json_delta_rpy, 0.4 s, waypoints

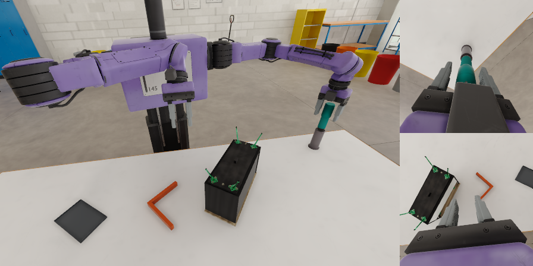R 342 -5 1043, 49 -9 -87, -18 -98 0, 40. L 343 632 938, 1 -1 -100, -96 -28 -1, 66. Base. Camera 824 -102 1334, -79 25 -56, 33 94 -4

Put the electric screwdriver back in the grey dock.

{"right": {"position": {"x": 0.1, "y": 0.0, "z": 0.0}}, "left": {"position": {"x": -0.7, "y": 1.1, "z": 19.0}, "rotation": {"roll": -0.1, "pitch": 0.0, "yaw": 0.0}}}
